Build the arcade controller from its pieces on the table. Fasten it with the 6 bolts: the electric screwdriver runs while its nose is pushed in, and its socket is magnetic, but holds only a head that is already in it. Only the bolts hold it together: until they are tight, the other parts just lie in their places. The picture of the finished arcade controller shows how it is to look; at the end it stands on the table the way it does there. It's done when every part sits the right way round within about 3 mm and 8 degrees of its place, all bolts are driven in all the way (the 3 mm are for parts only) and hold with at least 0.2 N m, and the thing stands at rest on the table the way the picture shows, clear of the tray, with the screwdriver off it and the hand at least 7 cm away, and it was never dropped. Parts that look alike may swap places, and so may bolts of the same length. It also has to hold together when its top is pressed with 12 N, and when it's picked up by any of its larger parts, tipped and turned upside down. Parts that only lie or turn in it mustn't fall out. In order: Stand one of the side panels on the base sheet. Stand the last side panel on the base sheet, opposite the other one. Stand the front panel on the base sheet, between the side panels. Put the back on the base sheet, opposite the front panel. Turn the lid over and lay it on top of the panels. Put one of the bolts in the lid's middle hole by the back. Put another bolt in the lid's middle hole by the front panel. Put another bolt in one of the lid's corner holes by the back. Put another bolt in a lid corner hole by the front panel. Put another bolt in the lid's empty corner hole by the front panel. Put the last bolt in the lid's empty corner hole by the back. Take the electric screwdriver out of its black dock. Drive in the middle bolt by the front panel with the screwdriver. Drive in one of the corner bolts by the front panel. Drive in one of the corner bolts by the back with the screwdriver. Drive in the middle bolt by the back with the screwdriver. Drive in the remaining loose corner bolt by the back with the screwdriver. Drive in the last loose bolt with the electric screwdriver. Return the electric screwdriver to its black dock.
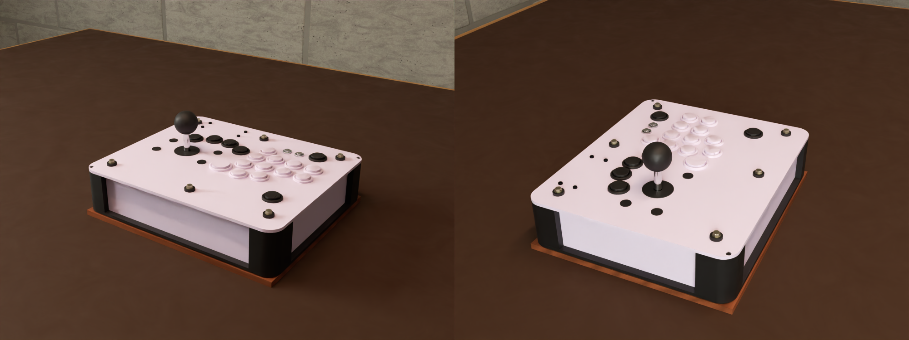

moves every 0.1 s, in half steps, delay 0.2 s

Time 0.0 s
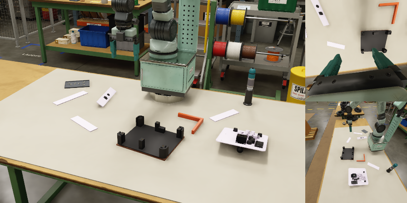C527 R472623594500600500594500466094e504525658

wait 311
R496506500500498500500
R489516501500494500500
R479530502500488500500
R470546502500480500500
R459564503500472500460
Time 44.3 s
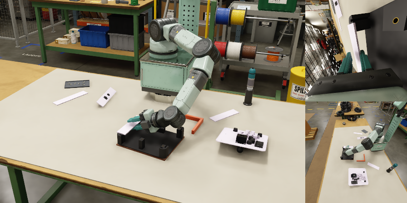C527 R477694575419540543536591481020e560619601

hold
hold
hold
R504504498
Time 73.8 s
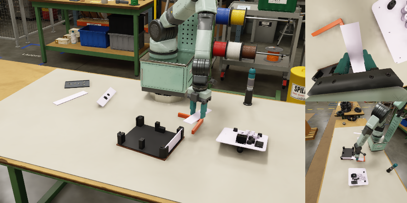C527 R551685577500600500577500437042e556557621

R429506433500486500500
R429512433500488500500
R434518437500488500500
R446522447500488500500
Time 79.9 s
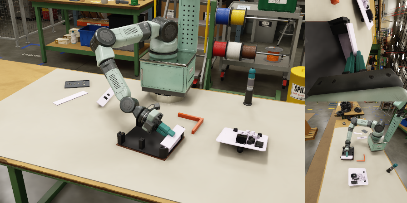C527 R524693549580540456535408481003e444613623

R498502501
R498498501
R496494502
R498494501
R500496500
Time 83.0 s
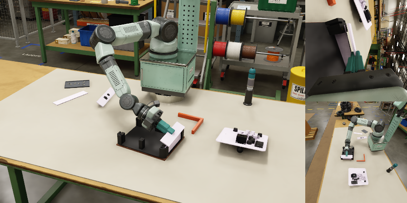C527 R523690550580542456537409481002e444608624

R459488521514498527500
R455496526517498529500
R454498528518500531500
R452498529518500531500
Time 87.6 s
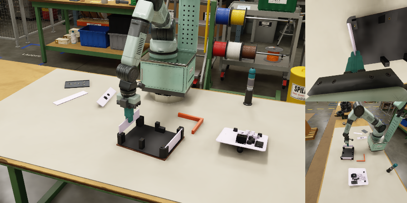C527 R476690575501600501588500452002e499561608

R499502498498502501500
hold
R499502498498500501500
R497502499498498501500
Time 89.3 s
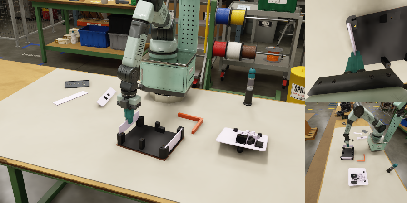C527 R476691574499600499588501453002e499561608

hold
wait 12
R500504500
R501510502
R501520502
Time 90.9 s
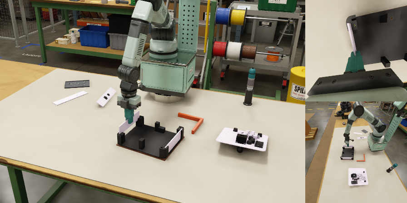C527 R476691575499600497588500453002e498561608

R501530502
R501532502
R500528500
R500520500
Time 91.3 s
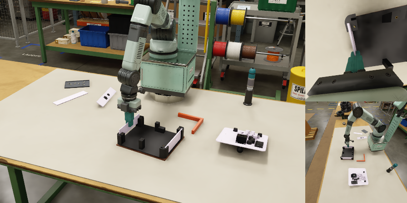C527 R476696575499600497588500453002e496564606

R499512498
R499508498
hold
hold
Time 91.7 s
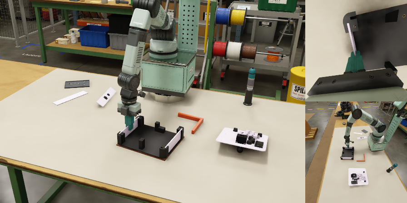C527 R475700575499600498588500453002e495567605

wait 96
R502504499500500500518
hold
hold
hold
hold
hold
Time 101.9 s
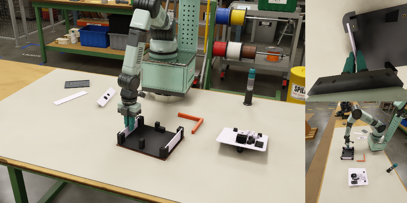C527 R476701574499600498588500453018e495568604

R498498501
R498492501
R500482500
R497470504
R493460508
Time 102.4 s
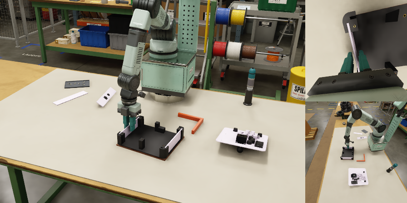C527 R475700575499600498588500453020e495567604

R481458519500502500500
R469464532
R452478547502504499500
R440494558502504499534
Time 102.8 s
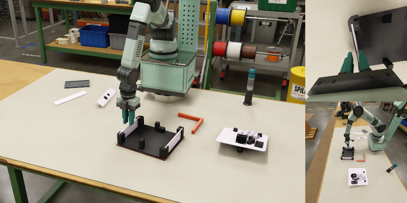C527 R474693576499600497588500452020e495561608

R429504568500506500500
R428508571500506500500
R427512572502506499500
R426514570
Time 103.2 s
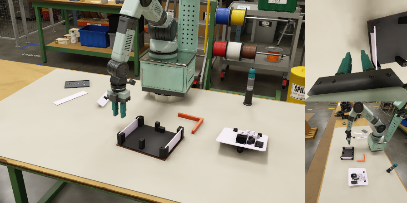C527 R461690588499600498586500449038e485557615

R427514567500504500500
R422512567500506500500
R427506563501506502500
R427504564503506501500
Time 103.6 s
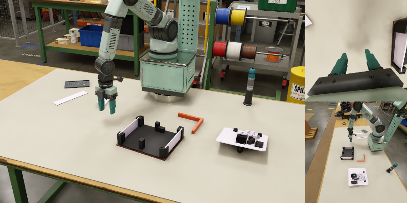C527 R445693604500600498584499446054e470559624

R427504564502506499500e455510539
R426504565500506500500
R426506570500506500500
R423510573500506500500
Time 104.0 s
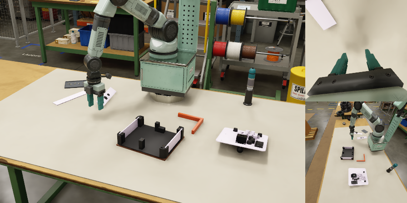C527 R430694617500600499582500443054e459560632

R424510571500506500500
R423510569
R427510564502504499500
R427508567503506501500
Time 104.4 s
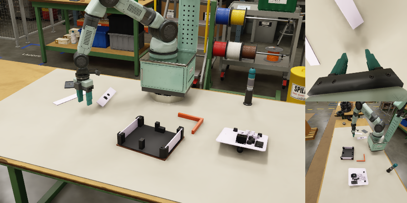C527 R413696633500600499579499439054e448564644

R426508570501506502500
R425508568500506500500
R427510567500506500500
R432512560500504500500
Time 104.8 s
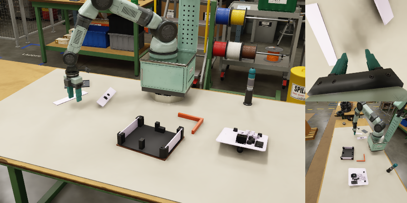C527 R398698647500600500577500436054e440569653

R447520545500504500500
R461530529
R476532519
R489530510
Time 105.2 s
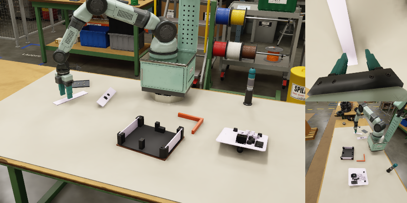C527 R384701659501600500575499434054e433577662

R497522504
R500514500
R500508500
R501506502
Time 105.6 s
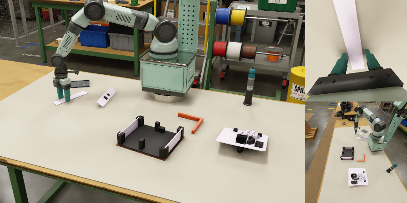C527 R380707662500600500575499433054e430584664

hold
R500502500
hold
R497504499
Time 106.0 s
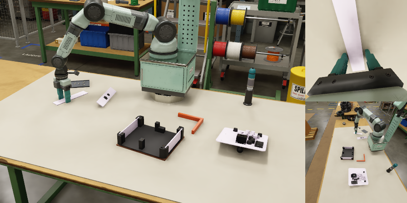C527 R380708662500600500575500433054e430585664

hold
hold
R498504501500500500500
hold
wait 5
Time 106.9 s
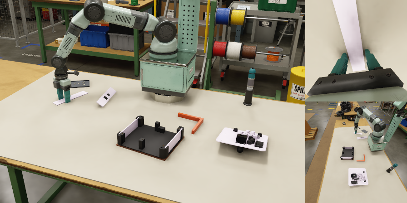C527 R380708662500600500574500433054e430585664

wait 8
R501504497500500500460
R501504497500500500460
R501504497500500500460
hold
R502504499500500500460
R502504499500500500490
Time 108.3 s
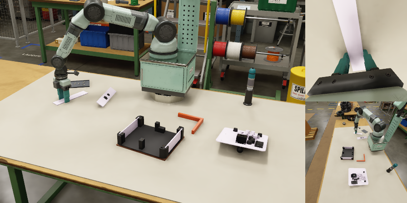C527 R380708662500600500574500433042e430585664

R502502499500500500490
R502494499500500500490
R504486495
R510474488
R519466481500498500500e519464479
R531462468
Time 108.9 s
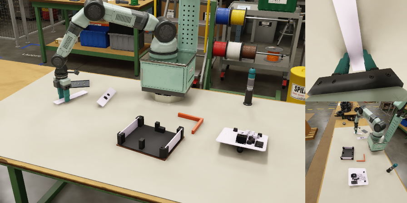C527 R381706661500600500574500433042e430584663

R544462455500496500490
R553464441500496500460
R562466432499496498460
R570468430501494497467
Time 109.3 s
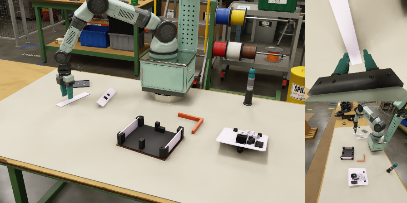C527 R388698654499600500576500435039e435575658

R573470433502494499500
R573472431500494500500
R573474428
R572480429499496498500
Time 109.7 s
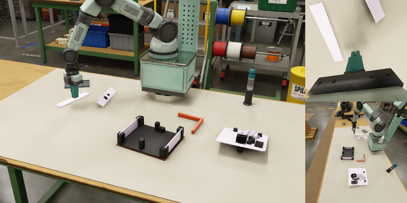C527 R403692639500600500578500438000e445565649

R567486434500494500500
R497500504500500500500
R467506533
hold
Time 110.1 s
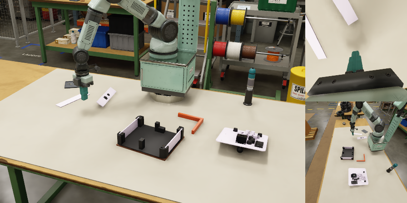C527 R417688625499600500581500441000e455558640

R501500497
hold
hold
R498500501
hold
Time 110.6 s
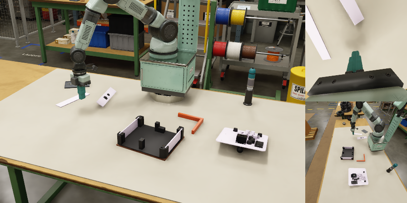C527 R412689630500600500579500439000e452560642

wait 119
R500500500500500500540
R500500500500500500540
R500500500500500500540
R500500500500500500539
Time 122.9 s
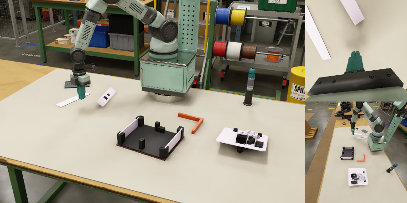C527 R412689630500600500579500439008e452560642

hold
hold
R500498500
R500490500
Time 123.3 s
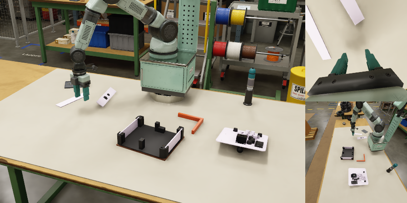C527 R412689630500600500579500439054e452560642

R499484503
R497480511
R493480522
R489488535
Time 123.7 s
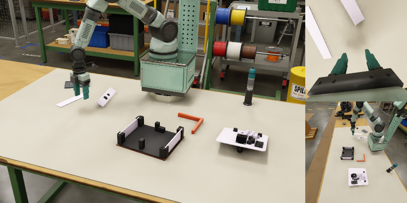C527 R412686630500600500579500439054e453558643

R485502553
R475520574
R468532586500502500500
R468538591
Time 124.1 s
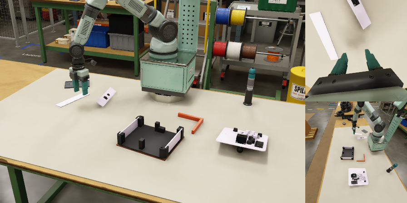C527 R409685639500600500579500439054e452556648

R472540589
R470540590
R468540586
R475542569
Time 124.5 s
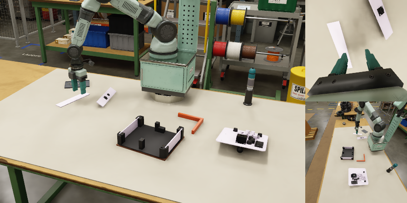C527 R403693659500600500579500438054e443562660

R485544550
R493540530
R498534517
R499526507
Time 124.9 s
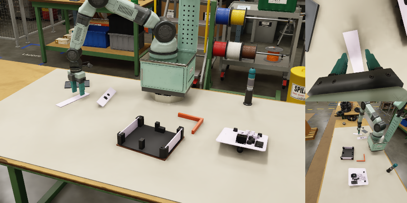C527 R398703672500600500579500438054e435570671

R498516501
R500510500
R500506500
R500504500
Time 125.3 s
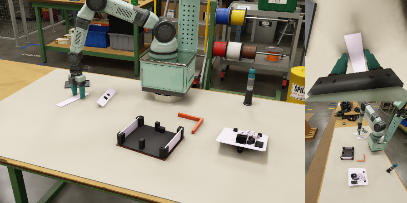C527 R398707674500600500579500438054e433575673

hold
R499502498
hold
hold
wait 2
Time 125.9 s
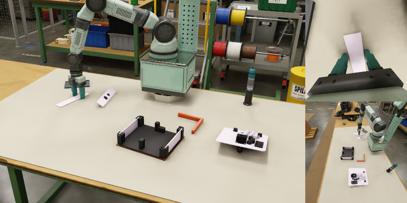C527 R398708673500600500579500438054e432575673

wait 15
R500500500500500500460
R500500500500500500460
R500500500500500500460
R500500500500500500490
R500498500500500500490
R499492498500500500490
